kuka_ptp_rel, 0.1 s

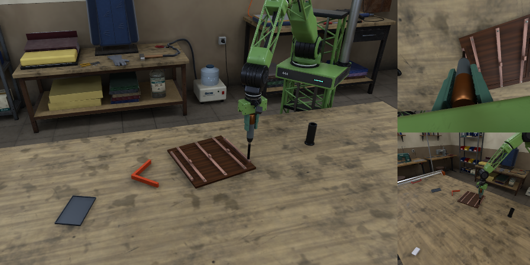R joints -7 47 96 1 36 125, 907 107 174, 1 1 -100, 88 -48 0, 30. Torso joints 700. Base. Camera 2019 680 874, -69 -53 -50, -60 80 -1

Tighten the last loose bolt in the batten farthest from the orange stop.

PTP_REL {A1 -0.02, A2 0.14, A3 0.05, A4 -0.01, A5 -0.19, A6 0.03}
GRIP(19.8)
